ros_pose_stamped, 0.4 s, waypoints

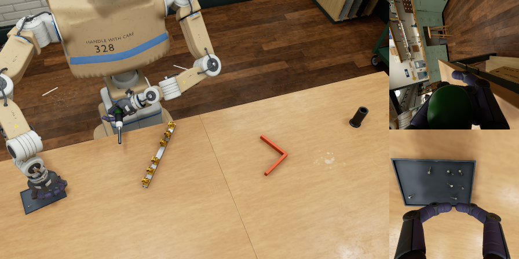R 483 -406 23, -1 0 -100, -7 100 0, 6, tips 0 -12 129, 0 10 130. L 242 -152 67, -22 -88 -43, 11 41 -90, 0, tips 0 3 140, 0 19 69. Base. Camera 1150 -151 1131, -54 24 -81, 40 92 1
right_pose: {position: {x: 0.4827, y: -0.4056, z: 0.0225}, orientation: {x: 0.037, y: -0.999, z: 0.001, w: 0.003}}
right_gripper: {position: 0.0059}
right_thumb: {thumb_x: 0.0000, thumb_y: -0.0124, thumb_z: 0.1289}
right_index: {index_x: 0.0000, index_y: 0.0100, index_z: 0.1303}
left_pose: {position: {x: 0.2420, y: -0.1521, z: 0.0668}, orientation: {x: -0.108, y: -0.837, z: 0.532, w: 0.063}}
left_gripper: {position: 0.0000}
left_thumb: {thumb_x: 0.0000, thumb_y: 0.0033, thumb_z: 0.1397}
left_index: {index_x: 0.0000, index_y: 0.0188, index_z: 0.0686}
base: {forward: 0.0000, left: 0.0000, turn_left: 0.000}

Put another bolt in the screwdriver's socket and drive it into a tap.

right_pose: {position: {x: 0.4834, y: -0.4062, z: 0.0196}, orientation: {x: 0.046, y: -0.999, z: 0.000, w: 0.004}}
right_gripper: {position: 0.0000}
right_thumb: {thumb_x: 0.0000, thumb_y: -0.0075, thumb_z: 0.1299}
right_index: {index_x: 0.0000, index_y: 0.0066, index_z: 0.1308}
left_pose: {position: {x: 0.2421, y: -0.1520, z: 0.0672}, orientation: {x: -0.109, y: -0.839, z: 0.530, w: 0.061}}
left_thumb: {thumb_x: 0.0000, thumb_y: -0.0031, thumb_z: 0.1381}
left_index: {index_x: -0.0020, index_y: -0.0107, index_z: 0.0203}
base: {forward: 0.0000, left: -0.0002, turn_left: 0.000}
